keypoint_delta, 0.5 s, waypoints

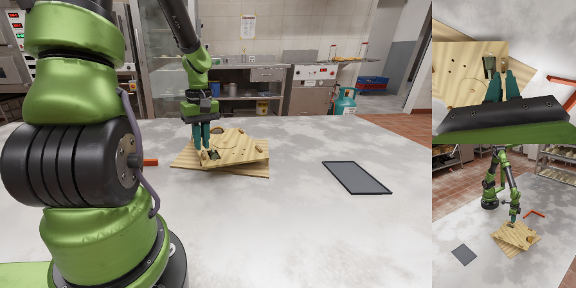R -45 243 519, 0 100 0, -91 0 -41, 13. Camera 314, -1 43 90, 100 1 0

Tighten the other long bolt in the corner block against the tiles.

R497500497485500521517500478
